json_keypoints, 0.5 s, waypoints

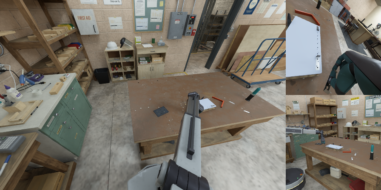R 548 -504 78, 4 5 -100, -52 -85 -6, 0, tips 18 40 104, 20 53 102, 7 33 73, -8 29 66, -17 31 59. Base. Camera 36 154 872, 73 -13 -67, -18 -98 0
{"arm": {"points": [542.7, -509.8, 197.3, 552.9, -495.4, 78.2, 542.4, -512.4, 76.9], "thumb": [18.4, 40.3, 103.7], "index": [20.2, 52.8, 102.5], "middle": [6.9, 32.9, 72.8], "ring": [-8.0, 29.1, 65.7], "little": [-17.0, 31.0, 58.6]}, "base": [0.0, 0.0, 0.000]}

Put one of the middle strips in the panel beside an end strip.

{"arm": {"points": [586.4, -589.8, 193.8, 585.1, -588.0, 73.4, 584.4, -607.9, 74.8], "thumb": [18.8, 43.7, 101.9], "index": [20.6, 50.0, 100.7], "middle": [6.8, 32.4, 73.2], "ring": [-8.7, 29.6, 64.6], "little": [-16.3, 31.0, 59.4]}, "base": [-0.1, 0.2, 0.000]}
